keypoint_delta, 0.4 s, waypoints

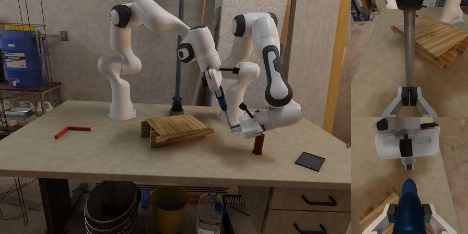R 201 220 967, 40 91 -7, -25 4 -97, 36. L 280 384 953, -91 38 16, 17 0 99, 2. Camera 515, 2 33 94, 100 -5 0

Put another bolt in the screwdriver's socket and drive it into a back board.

R502508500498500491503499509 L492481501515531494516531503
